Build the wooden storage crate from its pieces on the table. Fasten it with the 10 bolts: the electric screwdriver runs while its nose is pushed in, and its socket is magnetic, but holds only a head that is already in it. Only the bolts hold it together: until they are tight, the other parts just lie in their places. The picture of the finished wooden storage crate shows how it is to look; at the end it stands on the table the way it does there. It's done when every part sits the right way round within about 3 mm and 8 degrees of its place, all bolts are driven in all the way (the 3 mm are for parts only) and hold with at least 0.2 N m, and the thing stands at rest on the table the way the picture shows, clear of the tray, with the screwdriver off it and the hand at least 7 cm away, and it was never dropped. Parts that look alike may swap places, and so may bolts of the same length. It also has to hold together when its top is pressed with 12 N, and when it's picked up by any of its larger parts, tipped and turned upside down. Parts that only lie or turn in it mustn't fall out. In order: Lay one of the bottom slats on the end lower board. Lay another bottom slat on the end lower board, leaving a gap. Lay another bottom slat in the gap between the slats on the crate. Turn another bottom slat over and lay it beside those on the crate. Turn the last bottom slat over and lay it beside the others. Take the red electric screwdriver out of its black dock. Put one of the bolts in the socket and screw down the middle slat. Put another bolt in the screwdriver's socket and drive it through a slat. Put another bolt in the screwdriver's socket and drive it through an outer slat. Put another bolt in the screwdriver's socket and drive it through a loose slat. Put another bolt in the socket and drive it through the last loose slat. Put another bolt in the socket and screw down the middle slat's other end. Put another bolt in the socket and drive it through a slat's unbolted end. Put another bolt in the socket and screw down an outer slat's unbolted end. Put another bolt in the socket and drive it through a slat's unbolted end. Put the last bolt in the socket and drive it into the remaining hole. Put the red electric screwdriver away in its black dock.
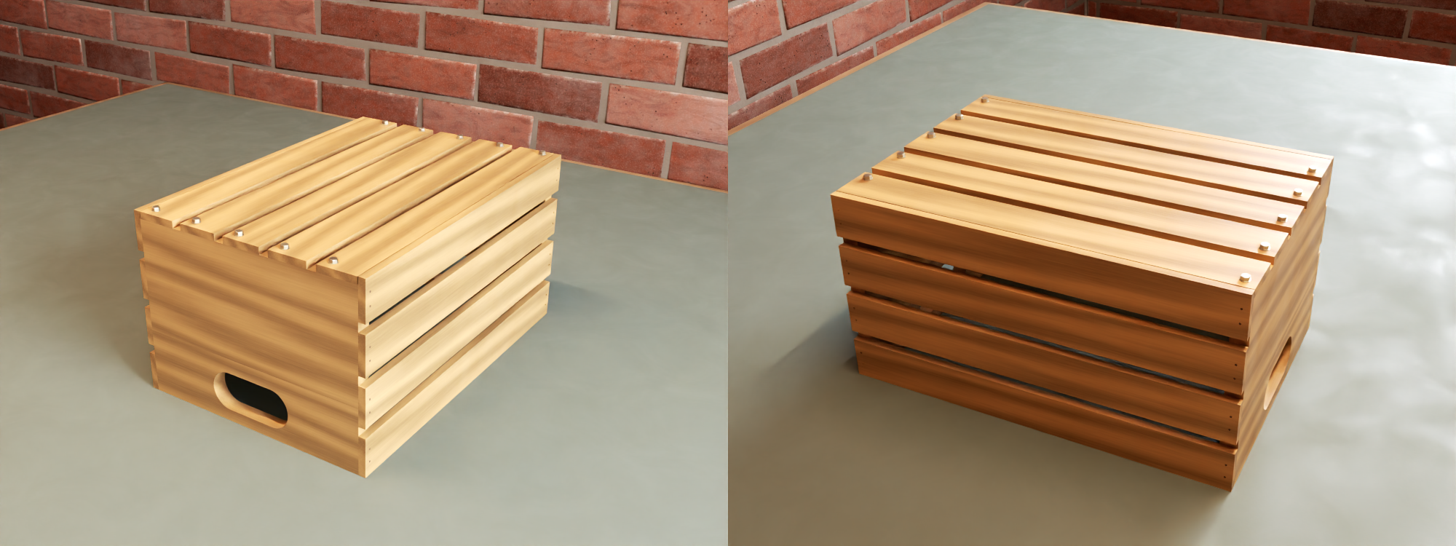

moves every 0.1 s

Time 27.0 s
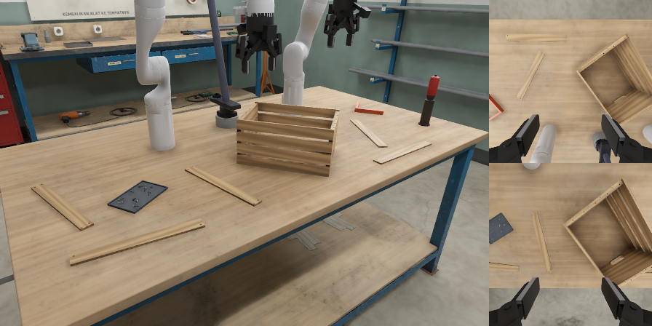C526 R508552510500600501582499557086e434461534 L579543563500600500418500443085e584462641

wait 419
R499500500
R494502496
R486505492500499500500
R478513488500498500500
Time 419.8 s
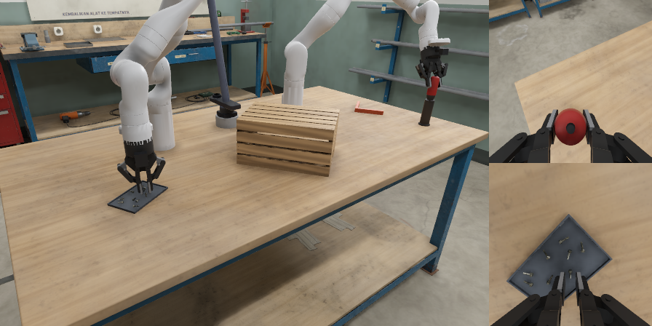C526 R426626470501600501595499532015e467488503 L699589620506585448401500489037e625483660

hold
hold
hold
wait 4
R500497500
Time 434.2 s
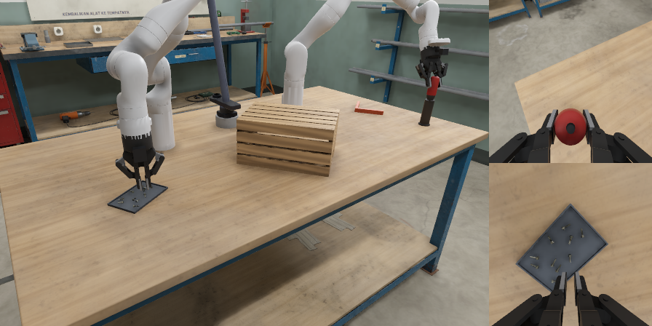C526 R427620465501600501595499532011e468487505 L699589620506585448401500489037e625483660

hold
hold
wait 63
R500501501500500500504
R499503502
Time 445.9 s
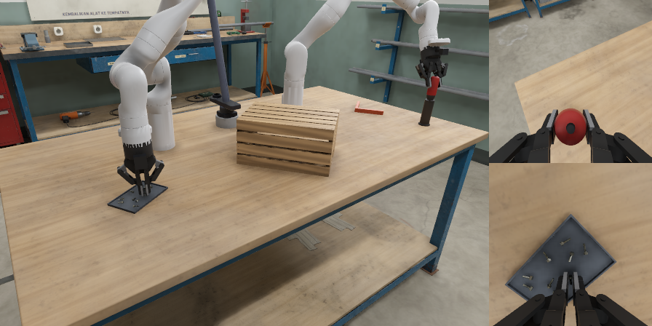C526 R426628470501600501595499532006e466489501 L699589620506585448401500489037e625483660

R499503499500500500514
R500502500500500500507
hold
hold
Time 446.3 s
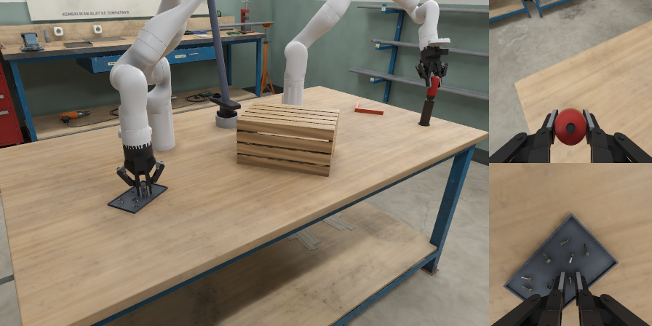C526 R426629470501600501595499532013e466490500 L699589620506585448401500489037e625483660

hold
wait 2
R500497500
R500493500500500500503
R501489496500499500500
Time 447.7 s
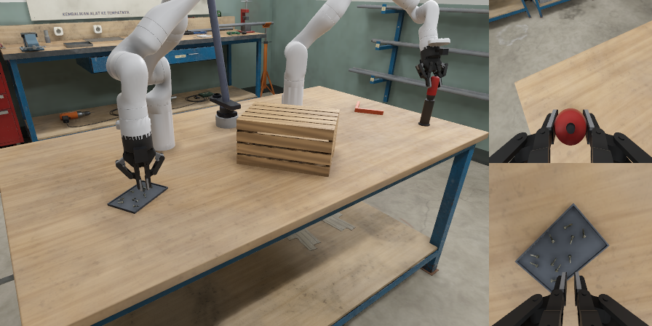C526 R427620465501600501593499536011e467487505 L699589620506585448401500489037e625483660

hold
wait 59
R500500500500500500504
R499502502
R498503503
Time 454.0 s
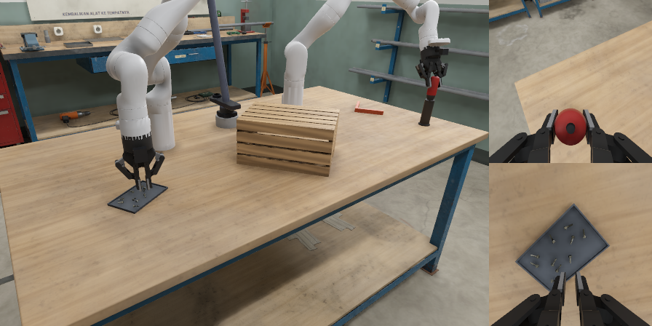C526 R427620465501600501593499536015e467487505 L699589620506585448401500489037e625483660

R498504504
R498504504
R498504505
R498504504
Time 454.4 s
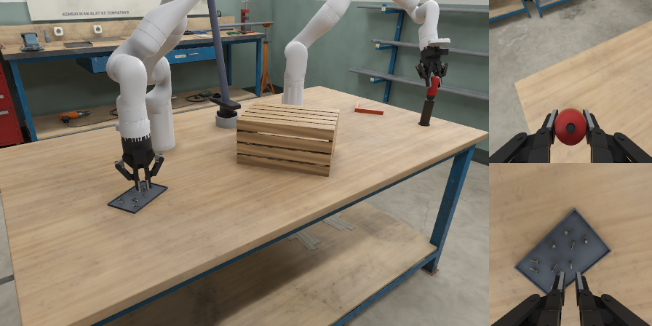C526 R426622467501600501593499536015e466487504 L699589620506585448401500489037e625483660

R498503503
R498503504
R498504504
R499504504
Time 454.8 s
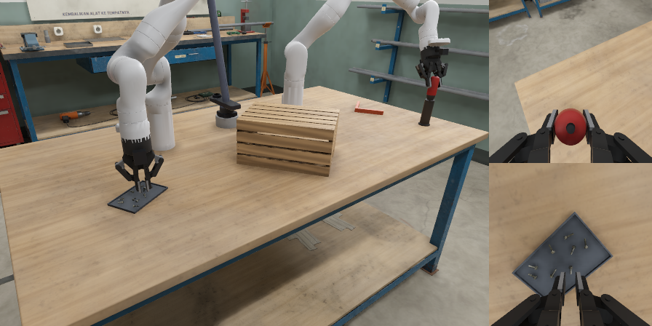C526 R426624468501600501593499536015e466487503 L699589620506585448401500489037e625483660

R498504504
R499504504
R498504503
R499504503
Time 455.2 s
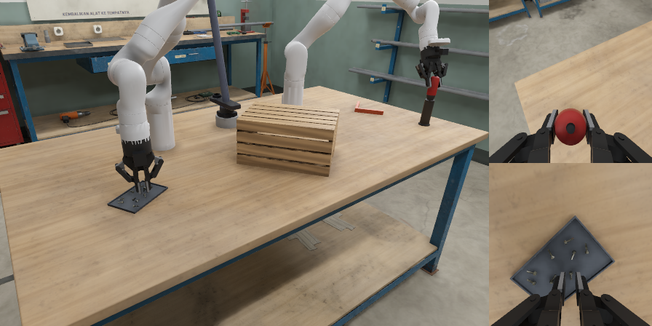C526 R425626470501600501593499536015e465487503 L699589620506585448401500489037e625483660

R499505502
R500505501
R500505500
R501505500
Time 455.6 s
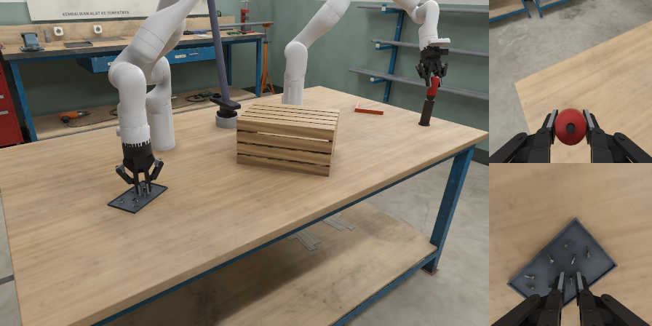C526 R425628471501600501593499536015e465488501 L699589620506585448401500489037e625483660

R501505500
R501504500
R500500500
hold
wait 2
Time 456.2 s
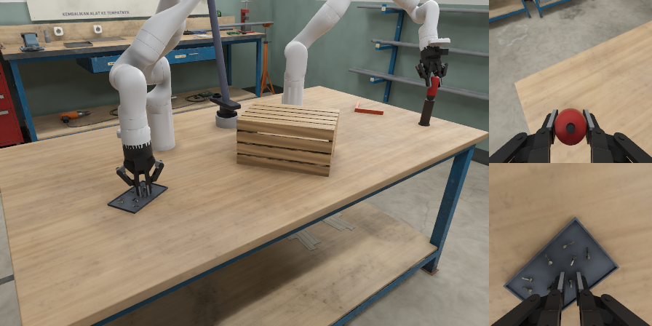C526 R425629471501600501593499536015e465489500 L699589620506585448401500489037e625483660

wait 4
R500500500500500500485
hold
hold
hold
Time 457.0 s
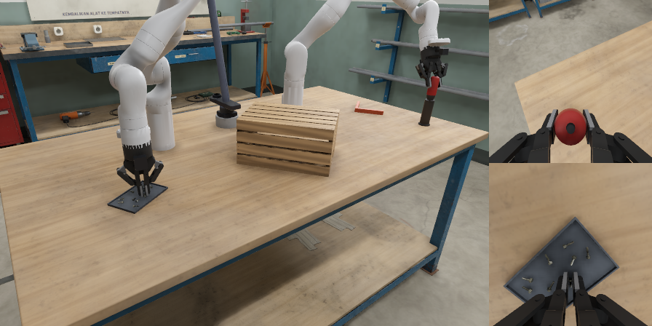C526 R425629471501600501593499536006e465489500 L699589620506585448401500489037e625483660

hold
hold
hold
R500500499
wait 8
R500499500
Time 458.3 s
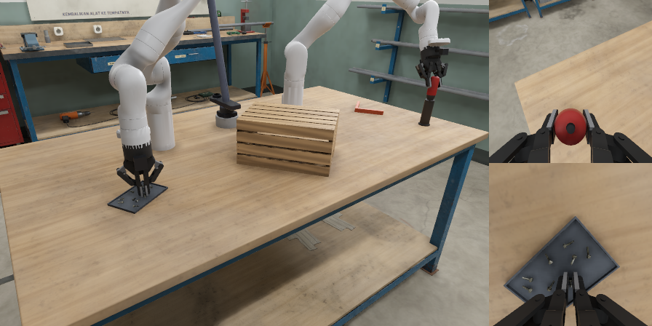C526 R425629471501600501593499536006e465489500 L699589620506585448401500489037e625483660

R500496501
R501493501
R501495502
R501499503
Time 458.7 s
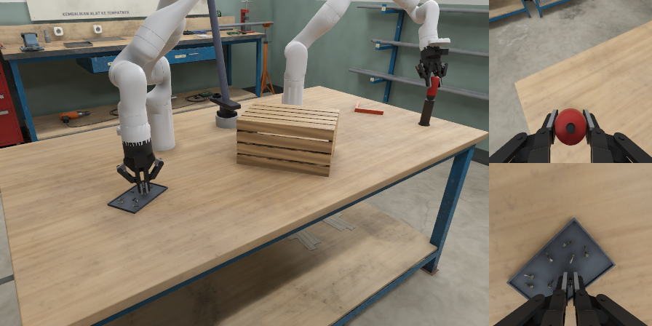C526 R425627471501600501593499536006e465487502 L699589620506585448401500489037e625483660

R500503503
R501505501
R500505500
R500503500500500500514
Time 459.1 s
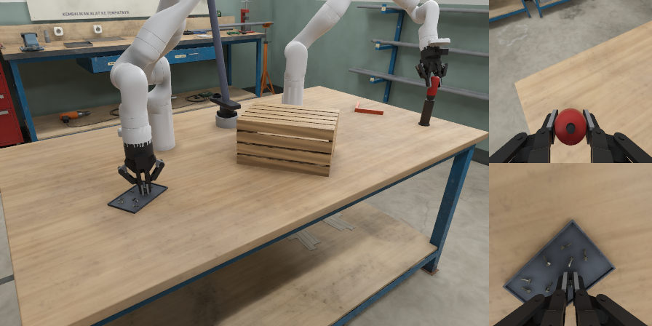C526 R425628472501600501593499536006e465488501 L699589620506585448401500489037e625483660

R499501500500500500507
hold
hold
hold
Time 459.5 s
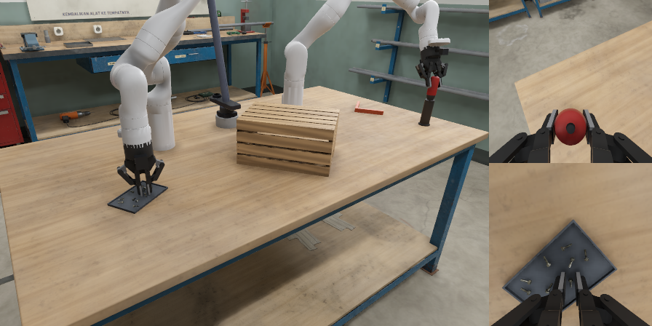C526 R425629472501600501593499536013e465488501 L699589620506585448401500489037e625483660

hold
R500499499
R500496499
R501491498500500500503
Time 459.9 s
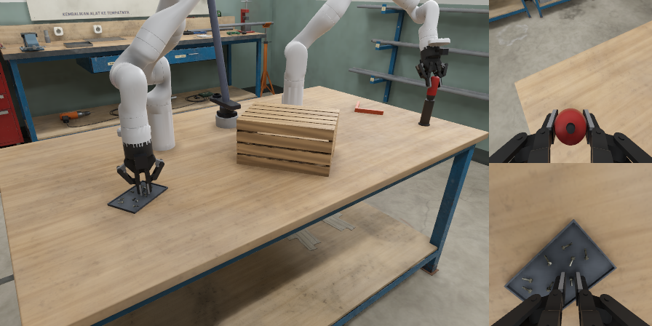C526 R425627471501600501593499536013e465488501 L699589620506585448401500489037e625483660

R503488494500499500503
R505486488500498500503
R505484486500497500503
R505485488500497500495
